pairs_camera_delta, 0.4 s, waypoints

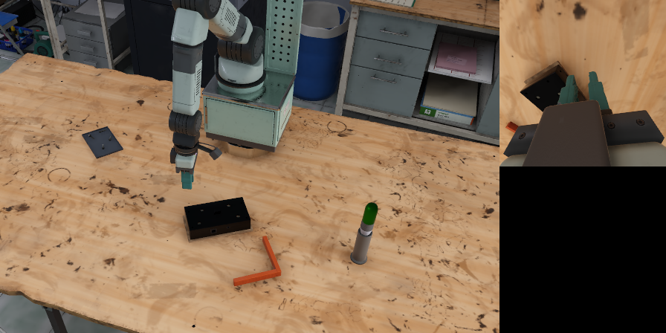R -183 45 1556, -5 75 66, 8 -65 75, 21. Camera 1161, 3 -75 -66

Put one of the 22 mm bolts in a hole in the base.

position x=-104 y=-65 z=+63 rotation rx=-0.1 ry=+17.2 rz=+15.5 grip=-3
